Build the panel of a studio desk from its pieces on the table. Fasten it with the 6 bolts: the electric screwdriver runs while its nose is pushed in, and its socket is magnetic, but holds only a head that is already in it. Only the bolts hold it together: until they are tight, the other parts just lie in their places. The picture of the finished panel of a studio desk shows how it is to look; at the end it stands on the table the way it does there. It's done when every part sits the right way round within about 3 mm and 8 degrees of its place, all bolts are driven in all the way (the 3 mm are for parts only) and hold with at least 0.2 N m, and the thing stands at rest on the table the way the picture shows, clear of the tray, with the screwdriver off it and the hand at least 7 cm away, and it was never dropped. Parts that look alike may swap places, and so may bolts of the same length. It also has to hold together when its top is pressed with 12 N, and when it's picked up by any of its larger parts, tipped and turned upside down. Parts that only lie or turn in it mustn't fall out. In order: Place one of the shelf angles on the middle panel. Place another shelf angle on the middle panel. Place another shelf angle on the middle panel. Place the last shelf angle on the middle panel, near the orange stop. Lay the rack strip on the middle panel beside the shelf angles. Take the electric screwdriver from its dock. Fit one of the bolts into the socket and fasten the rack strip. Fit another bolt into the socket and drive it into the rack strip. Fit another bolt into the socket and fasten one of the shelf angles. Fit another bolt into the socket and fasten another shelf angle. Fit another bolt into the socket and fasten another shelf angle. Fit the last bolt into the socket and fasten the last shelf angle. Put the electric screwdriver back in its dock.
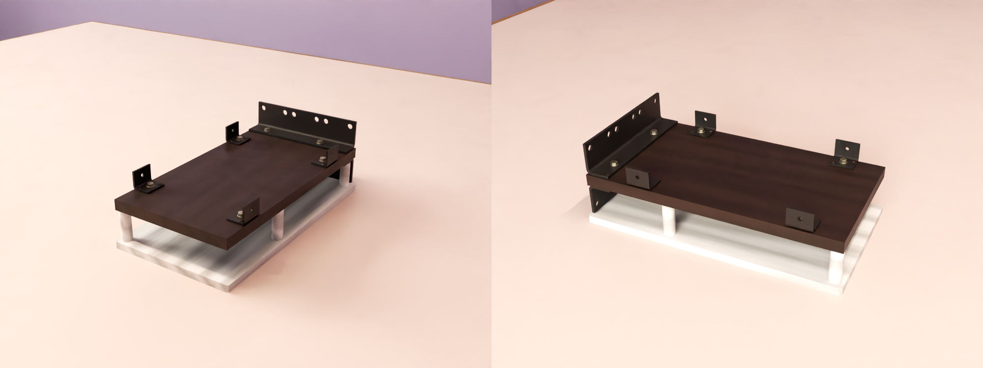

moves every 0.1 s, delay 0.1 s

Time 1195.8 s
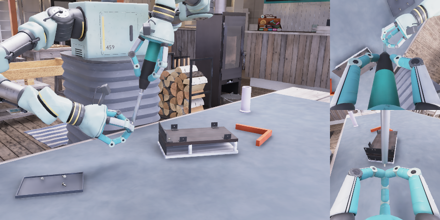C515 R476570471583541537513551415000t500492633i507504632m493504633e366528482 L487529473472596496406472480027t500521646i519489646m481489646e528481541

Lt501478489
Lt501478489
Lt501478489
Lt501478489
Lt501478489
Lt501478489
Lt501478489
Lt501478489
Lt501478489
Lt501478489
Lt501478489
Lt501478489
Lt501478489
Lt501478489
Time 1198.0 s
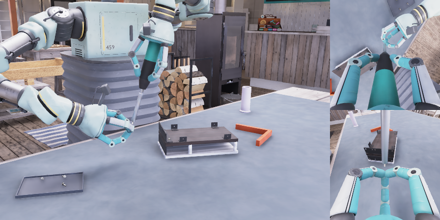C515 R476570471583541537513551415000t500492633i507504632m493504633e366528482 L487529473472596496406472480027t500521646i519489646m481489646e528481541

Lt501478489
Lt501478489
Lt501478489
Lt501478489
Lt501478489
Lt501478489
Lt501478489
Lt501478489
Lt501478489
Lt501478489
Lt501478489
Lt501478489
Lt501478489
Lt501478489
Lt501478489
Lt501478489
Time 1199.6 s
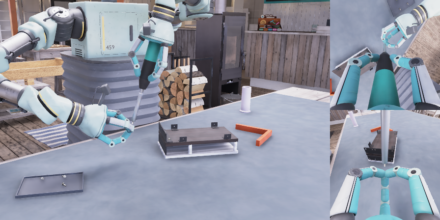C515 R476570471583541537513551415000t500492633i507504632m493504633e366528482 L487529473472596496406472480027t500521646i519489646m481489646e528481541

Lt501478489
Lt501478489
Lt501478489m532515479
Lt501478489
Lt501478489
Lt501478489
Lt501478489
Lt501478489
Lt501478489
Lt501478489m532515478
Lt501478489
Lt501478489
Lt501478489
Lt501478489
Lt501478489
Lt501478489
Lt501478489
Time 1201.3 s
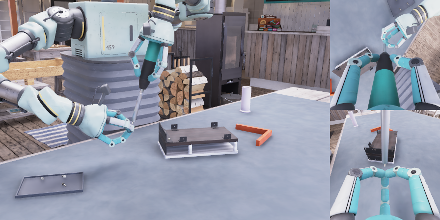C515 R476570471583541537513551415000t500492633i507504632m493504633e366528482 L487529473472596496406472480027t500521646i519489646m481489646e528481541

Lt501478489
Lt501478489
Lt501478489
Lt501478489
Lt501478489
Lt501478489
Lt501478489
Lt501478489
Lt501478489
Lt501478489
Lt501478489
Lt501478489
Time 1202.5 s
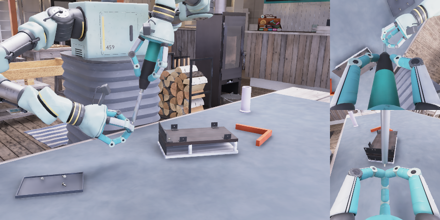C515 R476570471583541537513551415000t500492633i507504632m493504633e366528482 L487529473472596496406472480027t500521646i519489646m481489646e528481541

Lt501478489
Lt501478489
Lt501478489
Lt501478489
Lt501478489
Lt501478489
Lt501478489
Lt501478489
Lt501478489
Lt501478489
Lt501478489
Lt501478489
Lt501479489
L503497503500500499500t501479489
L508496504500500496500t501478489
L517496505501500492500t501478489
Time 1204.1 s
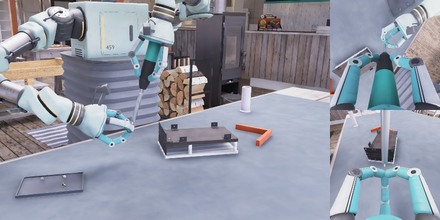C515 R476570471583541537513551415000t500492633i507504632m493504633e366528482 L487529473473596496406472480027t500521646i519489646m481489646e529481541

L527495507502500486500t501478489
R502498503499500500500 L534497508503500483500t501479489
R506498507495499500500 L538500510503500482500t501479489
R512497513491498500500 L538506510502500486500t501478489
R519495519485497501500 L537512509501500491500t501478489
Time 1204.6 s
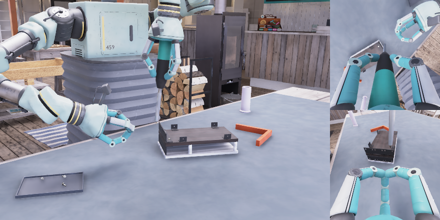C515 R477570472583541536513550414000t500492633i507504632m493504633e367528481 L500529475492600499403492479027t500521646i519489646m481489646e528475542

R524493523481496502500 L531516508t501478489
R526492525479495502500t500499500i500500499m501500499 L522519506t501479489
R525492526479495502500t500498500i502501500m498501499 L513519504t501479489
R524493526479495502500t500497500 L506518503t501479489
R525493527479494502500t500497500i503502501m497502500 L501513502t501478489
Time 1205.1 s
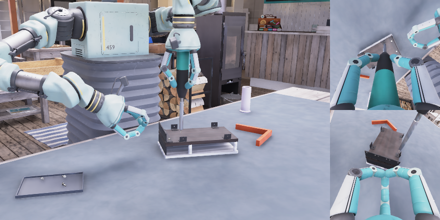C515 R487569481580552529518525405001t500491633i508504632m493504633e372524478 L513537477500600500402500479027t500521646i519489646m481489646e534478545

R526494527480494503500i502501500m498501500 Lt501478489
R526494527480494504500t500498500i502501500m498501500 Lt501479489
R526493526480494504500e538491489 Lt501479489
R526493525479493504500t500498500i502501500m498501500 Lt501479489
R526494525479493504500t500499500i501501500 Lt501478489
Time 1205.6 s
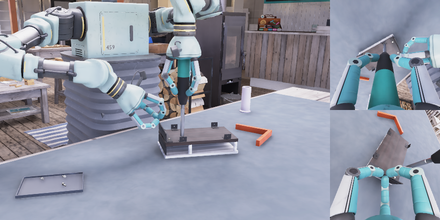C515 R498567492575563518527496404008t500488633i510506632m490506632e385518472 L513541477500600500402500479027t500521646i519489646m481489646e535480545

R526497525481493504500t500499500i501501500 Lt501479489
R528502523483494504500 Lt501479489
R528509518487495503500 Lt501479489
R526517513491497502500 Lt501479489
R521521508 Lt501479489
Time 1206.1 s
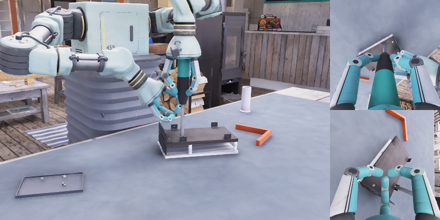C515 R510568501570571507537472412011t500486633i512507633m488507632e405517470 L513541477500600500402500479027t500521646i519489646m481489646e535480545

R516521505 Lt501479489
R511516502 Lt501479489
R506513501 Lt501479489
R502509501 Lt501479489
R501507501 Lt501479489m532516478
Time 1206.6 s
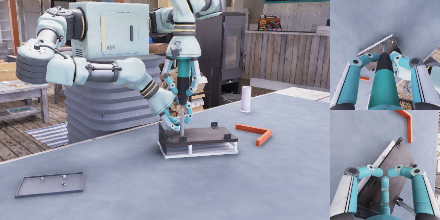C515 R517576503569572505538469413011t500486633i512507633m488507632e413523472 L513541477500600500402500479027t500521646i519489646m481489646e535480545

R500506502 Lt501479489
Rm497500502 Lt501479489i465517474
Lt501479489
Rm494499503 Lt501479489
Rm493499504 Lt501479489
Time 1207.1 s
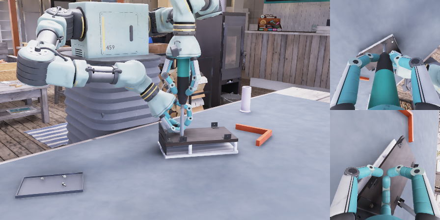C515 R517578502570572504538468413009t500486633i512507633m492508630e413524473 L513541478500600500402500479027t500521646i519489646m481489646e535480545

Rm492499504 Lt501479489
Rm491498504 Lt501479489
Rm491498504 Lt501479489
Rm490498504 Lt501479489
Rm490498505 Lt501479489
Rm490498505 Lt501479489
Rm489498505 Lt501479489
Lt501479489m532515478
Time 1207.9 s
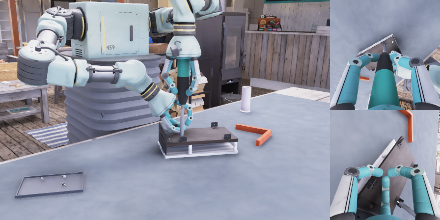C515 R517577502570572504538467414010t500486633i512507633m490507632e413524472 L513541478500600500402500479027t500521646i519489646m481489646e535480545

Rm489498504 Lt501479489
Lt501479489
R499505502502500501500m489498504 Lt501479489
Rm488498504 Lt501479489
Lt501479489
Lt501479489
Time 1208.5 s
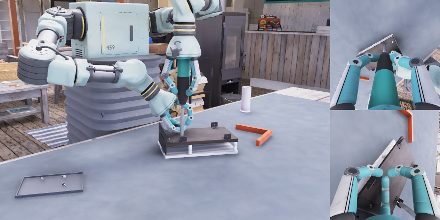C515 R518577503569572504539468414011t500486633i512507633m489507633e414523472 L513541478500600500402500479027t500521646i519489646m481489646e535480545

Lt501479489
Rm488498504 Lt501479489
Lt501479489
Lt501479489
Lt501479489
Rm487498504 Lt501479489
Lt501479489
Lt501479489
Lt501479489
Lt501479489
Lt501479489
Lt501479489
Lt501479489
Lt501479489
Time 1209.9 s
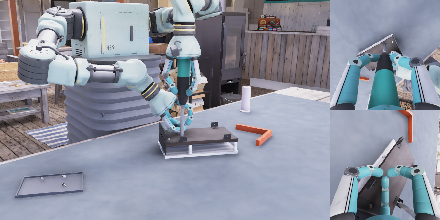C515 R518577503569572504539468414011t500486633i512507633m488507632e414523472 L513541478500600500402500479027t500521646i519489646m481489646e535480545

Lt501479489
Lt501479489
Lt501479489
Lt501479489
Lt501479489
Lt501479489
Rm487497503 Lt501479489
Lt501479489
Lt501479489
Lt501479489i466517474
Rm487498504 Lt501479489
Lt501479490i466517475
Lt501479489
Lt501479489
Lt501479489
Lt501479489
Lt501479489
Lt501479489
Rm487498505 Lt501479489
Lt501479489
Lt501479489
Lt501479489
Rm488498504 Lt501479489
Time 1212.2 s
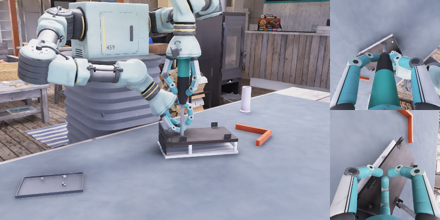C515 R518577503569572504539468414011t500486633i512507633m488507633e414523472 L513541478500600500402500479027t500521646i519489646m481489646e535480545

Lt501479489
Lt501479490
Lt501479490
Lt501479489
Lt501479489
Lt501479489
Lt501479489
Rm489497504 Lt501479489
Lt501479489
Lt501479489
Lt501479489
Lt501479489
Lt501479489
Lt501479489
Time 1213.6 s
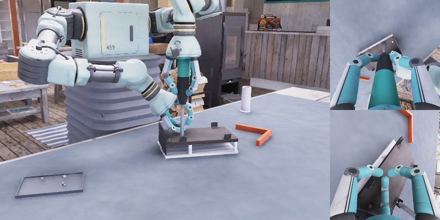C515 R518577503569572504539468414011t500486633i512507633m488507633e414523472 L513541478500600500402500479027t500521646i519489646m481489646e535480545

Lt501479489
Rm489498503 Lt501479489
Lt501479489
Lt501479489
Lt501479489
Lt501479489
Rm488498504 Lt501479489
Lt501479489
Lt501479489
Lt501479489
Lt501479489
Lt501479489
Lt501479489
Lt501479489
Lt501479489
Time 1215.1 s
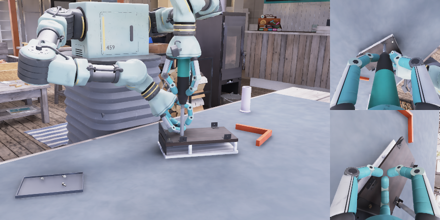C515 R518577503569572504539468414011t500486633i512507633m488507633e414523472 L513541478500600500402500479027t500521646i519489646m481489646e535480545

Lt501479489
Lt501479489
Rm488499504 Lt501479489
Lt501479489
Lt501479489
Lt501479489
Lt501479489
Lt501479489
Lt501479489
Lt501479489
Lt501479489
Lt501479489
Lt501479489
Lt501479489
Lt501479489
Lt501479489
Rm487499504 Lt501479489
Lt501479489
Lt501479489
Lt501479489
Lt501479489
Lt501479489
Rm488498504 Lt501479489
Lt501479490
Lt501479490
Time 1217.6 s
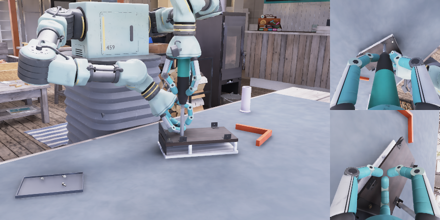C515 R518577503569572504539468414011t500486633i512507633m488507633e414523472 L513541478500600500402500479027t500521646i519489646m481489646e535480545

Lt501479490
Lt501479489
Lt501479489
Lt501479489
Lt501479489
Lt501479489
Lt501479490
Rm489498504 Lt501479490
Lt501479490
Lt501479490
Lt501479489
Lt501479489
Lt501479489
Lt501479489
Lt501479490
Lt501479490
Lt501479490
Lt501479490
Lt501479489
Lt501479489
Lt501479489
Lt501479490
Lt501479490
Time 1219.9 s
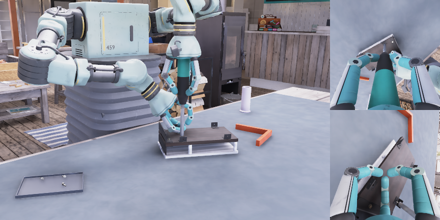C515 R518577503569572504539468414011t500486633i512507633m488507633e414523472 L513541478500600500402500479027t500521646i519489646m481489646e535480545

Lt501479490i467517476
Lt501479490
Lt501479489i466517475
Lt501479489
Lt501479489
Lt501479490
Lt501479490i467517476
Lt501479490
Lt501479489
Lt501479489i466517475
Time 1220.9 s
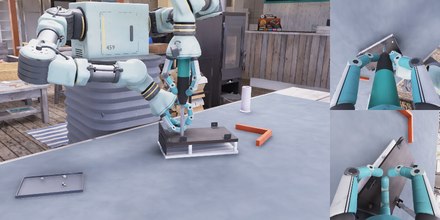C515 R518577503569572504539468414011t500486633i512507633m488507633e414523472 L513541478500600500402500479027t500521646i519489646m481489646e535480545

Lt501479489
Lt501479489
Lt501479490i467517476
Lt501479490
Lt501479490
Lt501479489i466517475
Lt501479489
Lt501479489
Lt501479490i467517476
Lt501479489
Lt501479490
Lt501479489i466517475
Lt501479489
